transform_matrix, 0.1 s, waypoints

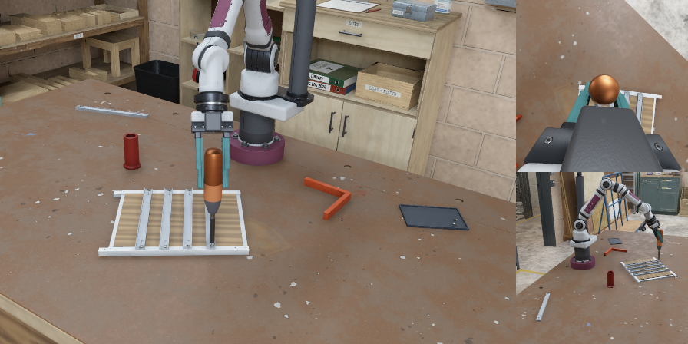R 480 189 171, 36 31 -88, 64 -77 -1, 37. Camera 1260 739 690, -77 -44 -46, -52 85 6
matrix: 0.679 0.641 0.358 0.480 0.563 -0.768 0.306 0.189 0.471 -0.006 -0.882 0.171; gripper: 0.037

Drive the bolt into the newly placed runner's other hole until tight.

matrix: 0.682 0.637 0.359 0.479 0.558 -0.771 0.307 0.189 0.473 -0.009 -0.881 0.170; gripper: 0.000
